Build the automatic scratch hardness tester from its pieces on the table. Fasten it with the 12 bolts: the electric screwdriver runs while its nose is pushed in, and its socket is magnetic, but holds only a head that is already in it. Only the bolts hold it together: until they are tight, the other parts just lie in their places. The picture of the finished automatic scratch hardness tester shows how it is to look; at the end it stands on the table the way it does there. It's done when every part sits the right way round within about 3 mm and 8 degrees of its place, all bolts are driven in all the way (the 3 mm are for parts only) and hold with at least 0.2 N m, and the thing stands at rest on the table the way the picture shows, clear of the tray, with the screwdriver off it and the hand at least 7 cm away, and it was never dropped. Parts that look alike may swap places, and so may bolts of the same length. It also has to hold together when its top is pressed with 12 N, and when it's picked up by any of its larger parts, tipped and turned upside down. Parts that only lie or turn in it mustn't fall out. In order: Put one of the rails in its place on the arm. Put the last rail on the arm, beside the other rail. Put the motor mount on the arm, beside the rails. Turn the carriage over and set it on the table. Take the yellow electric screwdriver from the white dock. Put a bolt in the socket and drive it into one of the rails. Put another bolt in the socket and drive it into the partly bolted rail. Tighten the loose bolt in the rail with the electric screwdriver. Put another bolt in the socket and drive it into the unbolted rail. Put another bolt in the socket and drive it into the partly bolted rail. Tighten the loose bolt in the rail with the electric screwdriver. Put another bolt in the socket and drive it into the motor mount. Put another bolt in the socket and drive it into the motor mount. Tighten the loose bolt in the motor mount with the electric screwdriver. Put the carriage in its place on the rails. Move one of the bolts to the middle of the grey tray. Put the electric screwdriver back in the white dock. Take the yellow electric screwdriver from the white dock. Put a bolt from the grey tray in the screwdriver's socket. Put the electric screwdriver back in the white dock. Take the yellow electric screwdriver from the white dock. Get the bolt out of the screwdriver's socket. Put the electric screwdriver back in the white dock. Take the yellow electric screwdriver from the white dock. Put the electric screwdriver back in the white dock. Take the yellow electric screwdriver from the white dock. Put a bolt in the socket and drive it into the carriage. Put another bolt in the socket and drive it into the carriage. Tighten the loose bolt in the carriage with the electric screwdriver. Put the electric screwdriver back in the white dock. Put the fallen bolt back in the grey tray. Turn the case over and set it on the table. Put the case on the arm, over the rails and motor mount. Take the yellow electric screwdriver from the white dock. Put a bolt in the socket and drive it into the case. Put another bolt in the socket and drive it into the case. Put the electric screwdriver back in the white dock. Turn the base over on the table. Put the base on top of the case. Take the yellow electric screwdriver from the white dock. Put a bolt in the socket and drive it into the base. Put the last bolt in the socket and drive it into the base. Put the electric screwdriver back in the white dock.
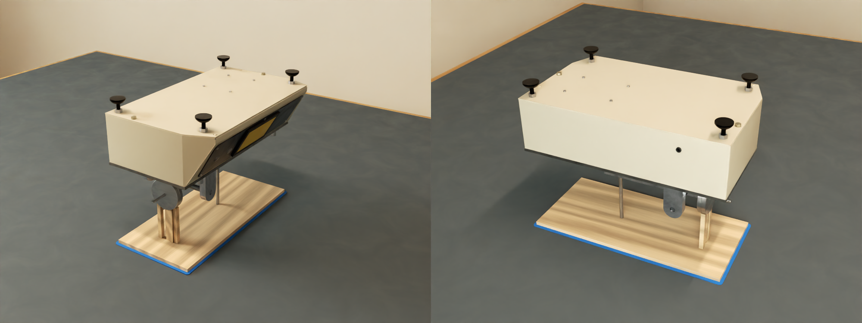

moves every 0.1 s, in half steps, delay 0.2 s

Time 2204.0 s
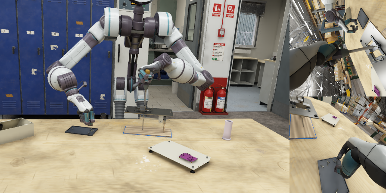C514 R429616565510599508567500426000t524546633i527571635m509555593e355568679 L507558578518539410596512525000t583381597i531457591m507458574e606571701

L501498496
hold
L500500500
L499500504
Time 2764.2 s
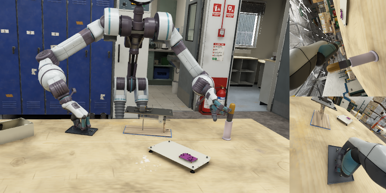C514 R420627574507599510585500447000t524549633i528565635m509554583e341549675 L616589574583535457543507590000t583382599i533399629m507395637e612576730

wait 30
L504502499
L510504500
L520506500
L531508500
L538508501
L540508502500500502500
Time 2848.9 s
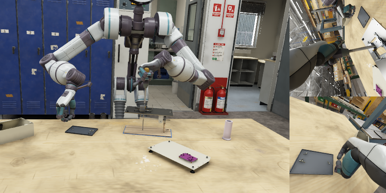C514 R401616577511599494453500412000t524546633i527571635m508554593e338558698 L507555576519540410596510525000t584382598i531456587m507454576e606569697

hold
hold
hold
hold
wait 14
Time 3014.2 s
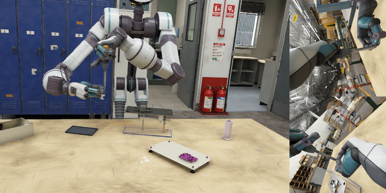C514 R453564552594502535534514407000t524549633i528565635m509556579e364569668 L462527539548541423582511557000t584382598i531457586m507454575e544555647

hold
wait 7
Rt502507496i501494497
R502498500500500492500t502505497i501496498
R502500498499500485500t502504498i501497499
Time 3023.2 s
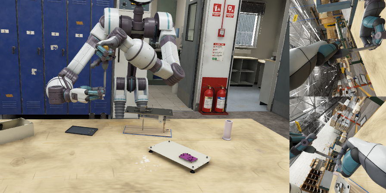C514 R454565552593486535536506407000t524549633i528564635m509555580e373576670 L463527539548540422582511557000t584382598i531457586m507454575e545555647

hold
hold
R498498502
R497498504
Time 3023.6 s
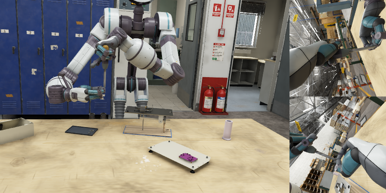C514 R454564552593486534536506407000t524550633i528564635m509556579e373576670 L462527539548541423582511557000t584382598i531457586m507454575e544555647

R499498504
R502498502
R504496501
hold
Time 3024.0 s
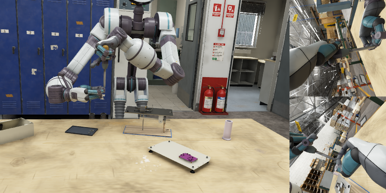C514 R453564552593486534536506407000t524550633i528564635m509556579e373576670 L462527539548541423582511557000t584382598i531457586m507454575e544555647

R502496498
R503498496
R503498496
R501498496
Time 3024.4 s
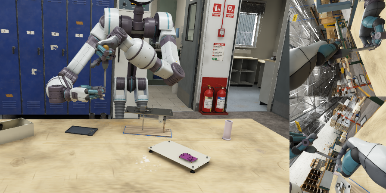C514 R454564552593486534536506407000t524550633i528564635m509556579e373576670 L463527539548541423582511557000t584382598i531457586m507454575e544555647

R498496498
R498496502
Lm501497495
R499498504
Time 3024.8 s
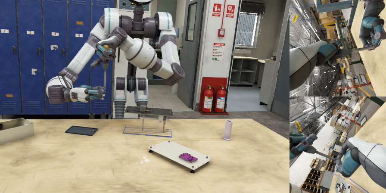C514 R454564552593485535536506407000t524550633i528564635m509556579e373576669 L463527539548541423582511557000t584382598i531457586m507454575e544555647

hold
hold
R502496500
hold
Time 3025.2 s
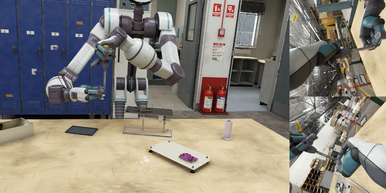C514 R454564552593485534536506407000t524550633i528564635m509556579e373576670 L462527539548541423582511557000t584382598i531457586m507454575e544555647

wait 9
R500496500t502509495
R500494500
R500492502
hold
hold
R500494500t502507496i501495498
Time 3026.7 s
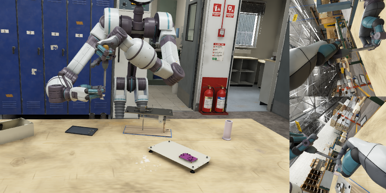C514 R454563552593485535536506407000t524550633i528564635m509556579e373576670 L463527539548541423582511557000t584382598i531457586m507454575e544555647

Rm500499501
Rt502504498i500498499m500499502
R500496502m500499504
R500494502m500499505
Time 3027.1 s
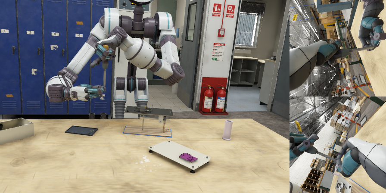C514 R454563552593485534536506407000t523550633i528564635m509556579e373576670 L462527539548542423582511557000t584382598i531457586m507455575e544555647

R500494500
R500494500m500500503
hold
hold
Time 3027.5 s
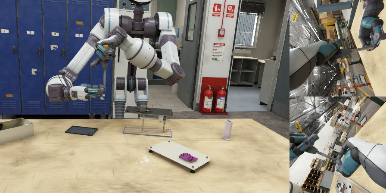C514 R454562552593485534536506407000t524550633i528565636m509554584e372576670 L462527539548542423582511557000t584382598i531457586m507455575e544555647

R500494500m500500501
hold
hold
hold
hold
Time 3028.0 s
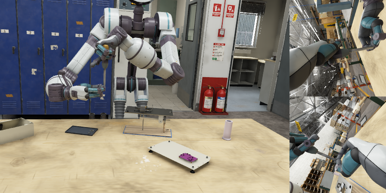C514 R454562552593485534536506407000t524550633i528565636m509554586e372576670 L462527539548542423582511557000t584382598i531457586m507455575e544555647

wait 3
Re576548509
hold
hold
R500490498
hold
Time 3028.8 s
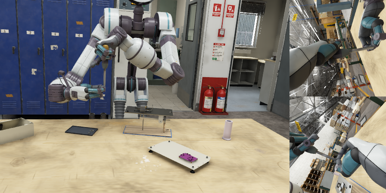C514 R454562552593486534535506407000t524550633i528565636m509554586e382582671 L463527539548542423582511557000t584382598i531457586m507455575e544555647

hold
R502498500
R504504499m500500499
R504512499m500500498
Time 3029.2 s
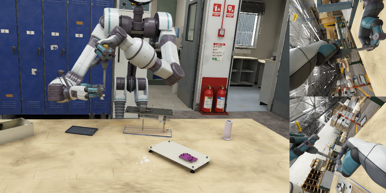C514 R453562552593485534536506407000t524550633i528565636m509554586e382582671 L462527539548542423582511557000t584382598i531457586m507455575e544555647

R502520498t502503498m500500497
R500526500
R500532502t501502498
R498528502i500498499
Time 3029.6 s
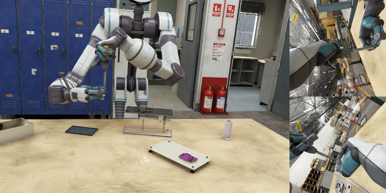C514 R454565552593485534536506407000t525550633i528565636m509555584e383582671 L463528539548541423582511557000t585382598i531457586m507455575e544555647

R498520502t499502499m500500501
Rt499502499m500500502
hold
hold
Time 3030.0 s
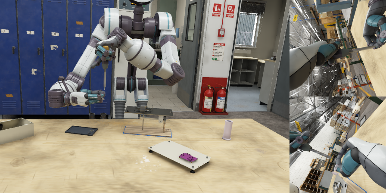C514 R454570552593485534536506407000t525550633i528564635m509554583e384583671 L463527539549540422582511557000t585382598i531457586m507455575e545555647

Rm500500501
Rm500500501
hold
Rm500500501
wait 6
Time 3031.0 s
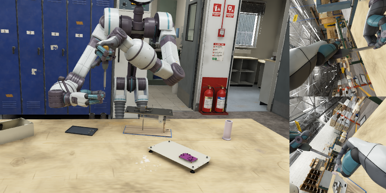C514 R454570552593486535536506407000t524550633i528564635m509554586e384583671 L463527539548540422582511557000t585382598i531457586m507455575e545555647

hold
hold
hold
hold
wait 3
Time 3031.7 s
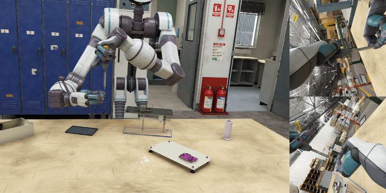C514 R454570552593486534536506407000t524550633i528564635m509554586e384583671 L463527539548540422582511557000t585382598i531457586m507455575e545555647

hold
hold
hold
hold
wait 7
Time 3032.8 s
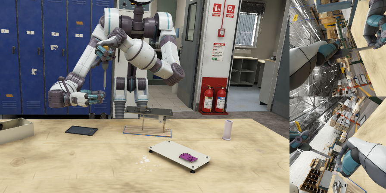C514 R454570552593486534536506407000t524550633i528564635m509554586e384583671 L463527539548540422582511557000t585382598i531457586m507455575e545555647

hold
hold
hold
hold
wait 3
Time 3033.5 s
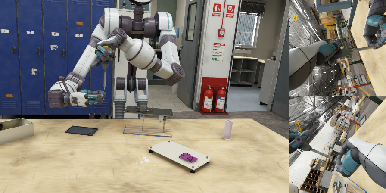C514 R454570552593486534536506407000t524550633i528564635m509554586e384583671 L463527539548540422582511557000t585382598i531457586m507455575e545555647

hold
hold
hold
hold
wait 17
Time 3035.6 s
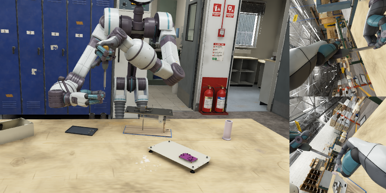C514 R454570552593486534536506407000t524550633i528564635m509554586e384583671 L463527539548540422582511557000t585382598i531457586m507455575e545555647

hold
hold
hold
hold
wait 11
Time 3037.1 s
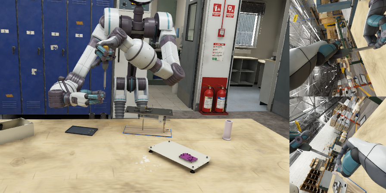C514 R454570552593486535536506407000t524550633i528564635m509554586e384583671 L463527539548540422582511557000t585382598i531457586m507455575e545555647

hold
hold
hold
hold
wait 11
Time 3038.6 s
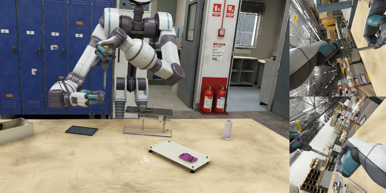C514 R454570552593486534536506407000t524550633i528564635m509554586e384583671 L463527539548540422582511557000t585382598i531457586m507455575e545555647

hold
hold
hold
hold
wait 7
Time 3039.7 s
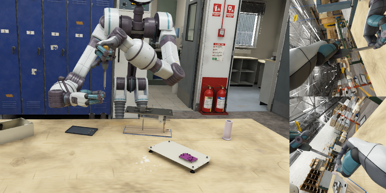C514 R454570552593486534536506407000t524550633i528564635m509554586e384583671 L463527539548540422582511557000t585382598i531457586m507455575e545555647

hold
hold
hold
hold
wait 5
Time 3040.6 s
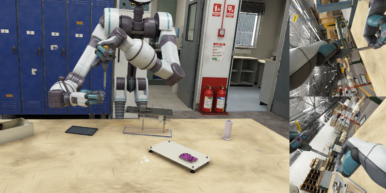C514 R454570552593486534536506407000t524550633i528564635m509554586e384583671 L463527539548540422582511557000t585382598i531457586m507455575e545555647

hold
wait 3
R500500502500500502500 L502498502
R497498506497498507500t500500499i500501500m500500502 L509502508502502500500
R492492511493496517500t500498500i500504500m500499504 L517506516502504500500
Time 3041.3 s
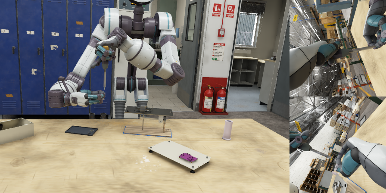C514 R454570552593486535536506407000t524550633i528564635m509554586e384583671 L463527539548540422582511557000t585382598i531457586m507455575e545555647

R486484520488492532500t500496500i499506500m500499505 L531514528500508502500
R482480529481488545500i499506501 L544520537500510502500
R479476535476486552500m500501503 L558526546502512500500e584524539
R479476537473484556500 L568524550502512500500
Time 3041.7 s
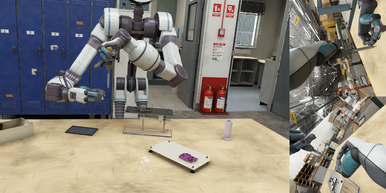C514 R452569555592504539538506408000t524547633i528569635m509553590e378580671 L467530543545541420584511553000t585382598i531457586m507455575e550558650

R480476539471484557500 L571530555502514500500
R482476541471484555500 L571532555502514502500
R480474541469484555500 L569532554500514502500
R479476543467484555500 L567530554500514500500
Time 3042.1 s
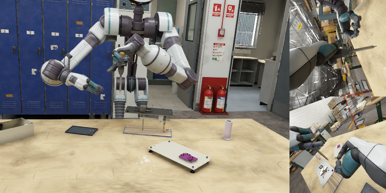C514 R447566564577547543546505411000t524546633i527571636m509554592e361567669 L480536553537541417589511545000t585382598i531457586m507455575e568563659

R481478543465484552500 L567530556502514500500e600496564
R483480544464484550500 L569530554502514500500
R483480544462484550500 L567530554502514500500
R485482546462484550500 L561536551502514500500
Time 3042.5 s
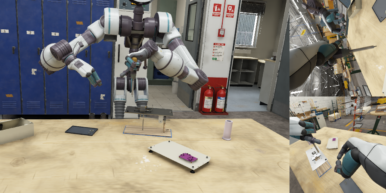C514 R441563572547582533554503416000t524546633i527571636m509554592e348554669 L494542565528540413593511535000t585382598i531457585m507455575e589565673

R483482544463486546500 L549536540502510500500
R484486540466486540500 L537540530502508500500
R488492530474490530500 L521534516
R492496519484492519500 L509526508
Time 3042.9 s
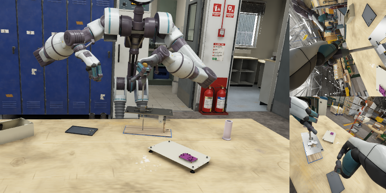C514 R437560581513599510562500421000t524546633i527571636m509554592e338542672 L505550574520541411596511527000t585382598i531457585m507455575e606563689

R497500507492496511500 L502514502
hold
R500500500
hold
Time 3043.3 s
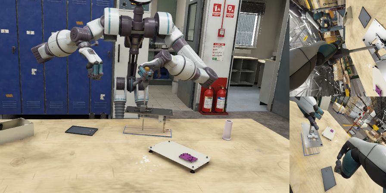C514 R434560584500600499565500424000t524546633i527571636m509554592e334537674 L507554576519541411596511526000t585382598i531457585m507455575e610564694

hold
hold
L500500500
hold
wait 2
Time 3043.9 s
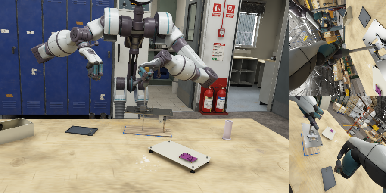C514 R434559584500600500565500424000t524546633i527571636m509554592e334537674 L507554576519541411596511526000t585382598i531457585m507455575e610564694

hold
hold
hold
hold
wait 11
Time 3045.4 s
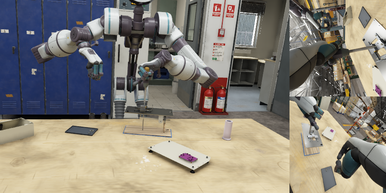C514 R434559584500600500565500424000t524546633i527571636m509554592e334537674 L507554576519541411596511526000t585382598i531457585m507455575e610564694

hold
hold
hold
hold
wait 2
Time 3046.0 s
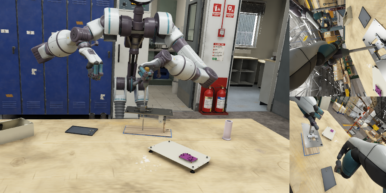C514 R434559584500600500565500424000t524546633i527571636m509554592e334537674 L507554576519541411596511526000t585382598i531457585m507455575e610564694

hold
hold
hold
hold
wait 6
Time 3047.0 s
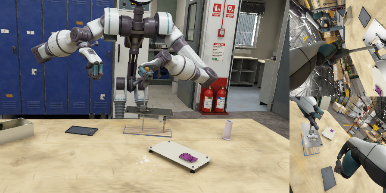C514 R434559584500600500565500424000t524546633i527571636m509554592e334537674 L507554576519541411596511526000t585382598i531457585m507455575e610564694

hold
hold
hold
hold
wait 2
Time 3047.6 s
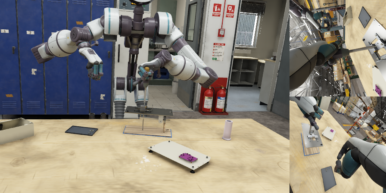C514 R434559583500600500565500424000t524546633i527571636m509554592e334537674 L507554576519541411596511526000t585382598i531457585m507455575e610564694

hold
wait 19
L500504500
L500508500
L500512502
